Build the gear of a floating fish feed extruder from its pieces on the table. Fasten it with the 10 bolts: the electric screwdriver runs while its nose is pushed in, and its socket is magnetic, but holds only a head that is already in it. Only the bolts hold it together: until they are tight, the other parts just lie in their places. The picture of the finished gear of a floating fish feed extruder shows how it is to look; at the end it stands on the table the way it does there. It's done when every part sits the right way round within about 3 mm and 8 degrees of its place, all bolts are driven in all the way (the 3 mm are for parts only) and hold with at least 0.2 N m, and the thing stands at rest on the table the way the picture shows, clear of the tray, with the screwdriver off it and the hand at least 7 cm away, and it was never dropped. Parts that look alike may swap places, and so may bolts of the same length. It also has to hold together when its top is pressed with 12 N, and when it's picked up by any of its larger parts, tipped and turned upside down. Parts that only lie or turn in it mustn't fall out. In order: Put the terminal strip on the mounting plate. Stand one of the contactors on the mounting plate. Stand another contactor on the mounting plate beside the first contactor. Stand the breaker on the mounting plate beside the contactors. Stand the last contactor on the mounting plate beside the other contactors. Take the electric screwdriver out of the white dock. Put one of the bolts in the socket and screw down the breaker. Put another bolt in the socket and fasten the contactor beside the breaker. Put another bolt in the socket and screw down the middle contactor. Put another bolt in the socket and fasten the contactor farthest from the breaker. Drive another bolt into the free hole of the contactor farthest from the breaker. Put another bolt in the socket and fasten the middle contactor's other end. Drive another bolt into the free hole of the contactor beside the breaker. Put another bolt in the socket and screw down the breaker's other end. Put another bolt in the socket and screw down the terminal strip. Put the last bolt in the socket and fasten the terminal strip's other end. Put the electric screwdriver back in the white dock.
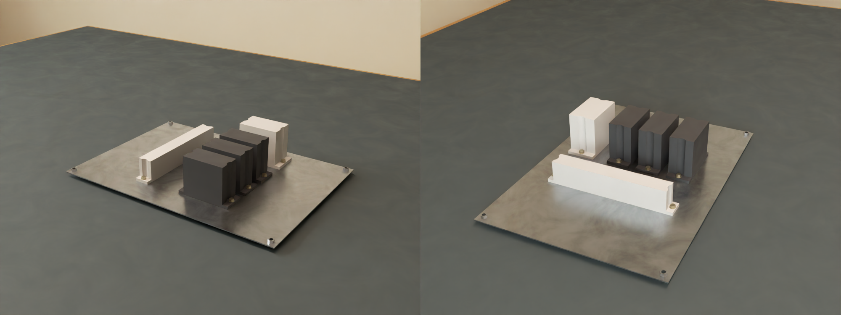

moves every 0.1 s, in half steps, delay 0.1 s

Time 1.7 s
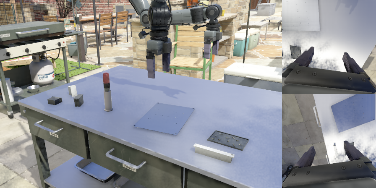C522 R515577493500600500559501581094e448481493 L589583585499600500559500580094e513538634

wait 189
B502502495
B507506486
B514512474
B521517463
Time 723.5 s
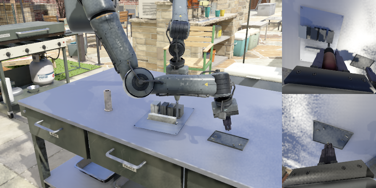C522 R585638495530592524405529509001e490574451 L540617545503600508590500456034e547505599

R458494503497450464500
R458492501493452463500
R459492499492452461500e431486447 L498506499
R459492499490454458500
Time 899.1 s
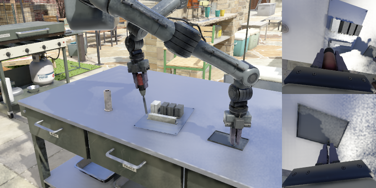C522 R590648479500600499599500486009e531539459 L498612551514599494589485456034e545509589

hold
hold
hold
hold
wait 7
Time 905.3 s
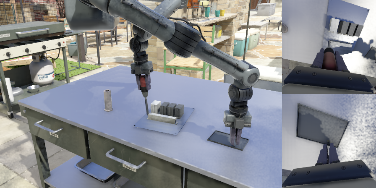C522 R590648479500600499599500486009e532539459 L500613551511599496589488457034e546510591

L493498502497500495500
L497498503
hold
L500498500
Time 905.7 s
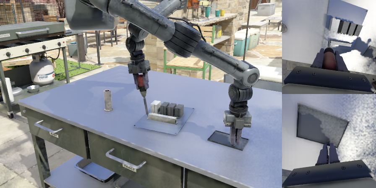C522 R590648480500600499599500486009e532539459 L499613551514599495589485457034e546510590

hold
hold
hold
hold
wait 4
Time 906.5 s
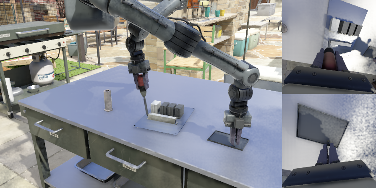C522 R590648480500600499599500486009e532539459 L499613551514599495589485457034e546510590

hold
hold
hold
hold
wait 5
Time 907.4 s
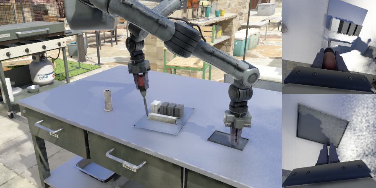C522 R590648480500600499599500486009e532539459 L499613551514599495589485457034e546510590

hold
hold
hold
hold
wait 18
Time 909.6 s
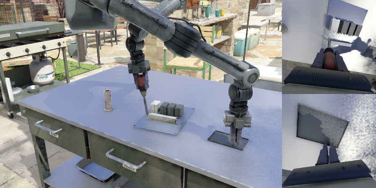C522 R590648480500600499599500486009e532539459 L499613551514599495589485457034e546510590

hold
hold
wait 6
L501500498
L503502497
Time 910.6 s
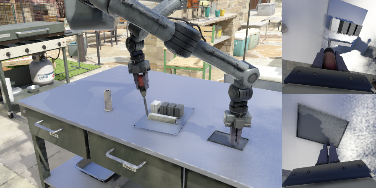C522 R590648480500600499599500486009e532539459 L499613551514599495589485457034e546510590

L505502497
L504502499
L502504501
L500504500
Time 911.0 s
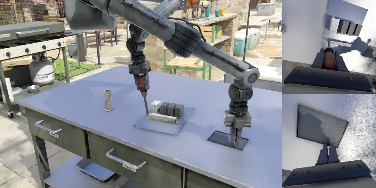C522 R590648480500600499599500486009e532539459 L500614551514599495589485457034e546511590

L500504500
L500502500
L498500501
L496498501
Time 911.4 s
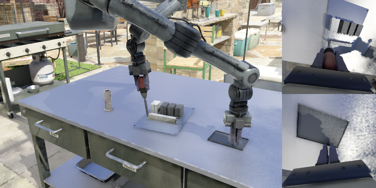C522 R590648480500600499599500486009e532539459 L500615551514599494589485457034e545512590

L496498501
L500498500
L502498499
L504498499
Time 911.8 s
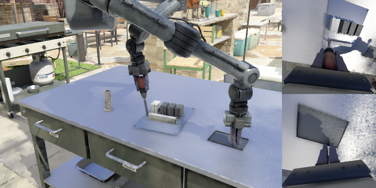C522 R590648480500600499599500486009e532539459 L499615551514599495589485457034e545512590

L504498499
L502498501
L497498503
L495500503
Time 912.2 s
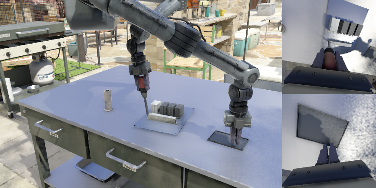C522 R590648480500600499599500486009e532539459 L500615551514599494589485457034e545512591

hold
L504498499503500505500
L512496495506500510500
L516498494506500510500
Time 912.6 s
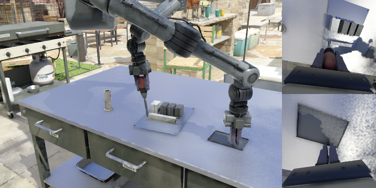C522 R590648479500600499599500486009e532539459 L501614550511599496589488457034e546511592

L514500495504500509500
L509500496
L504500499501500502500
hold
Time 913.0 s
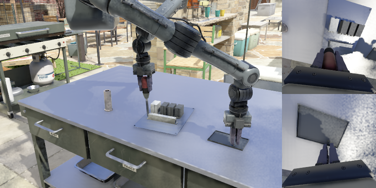C522 R590648480500600499599500486009e532539459 L503615549506600498590494456034e546510595

hold
L500498500501500498500
hold
hold
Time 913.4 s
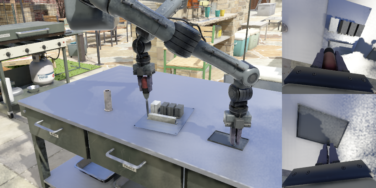C522 R590648479500600499599500486009e532539459 L503615549507600498590493456034e546510595

hold
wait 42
R499500502
R499504510 L502502501
R500508516 L502504499502500501500
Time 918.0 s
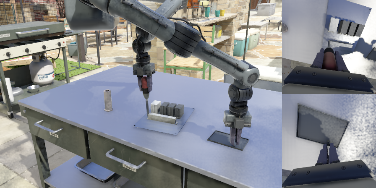C522 R590648480500600499599500486009e532539459 L503615549507600498590493456034e546511595

R504510524 L502506501
R505512526 L501506502
R505512522 L499508502
R503510513 L499508502
